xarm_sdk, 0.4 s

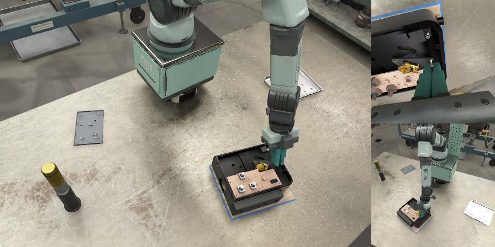R 508 42 90, 38 -5 -92, 29 95 7, 6. Camera 662 -489 829, -46 40 -80, 57 82 8
arm.set_servo_cartesian([507.6, 42.0, 89.8, 175.7, 22.0, 161.2])
arm.set_gripper_position(53)

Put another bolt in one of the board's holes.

arm.set_servo_cartesian([516.8, 37.0, 109.1, 176.2, 22.1, 162.4])
arm.set_gripper_position(0)
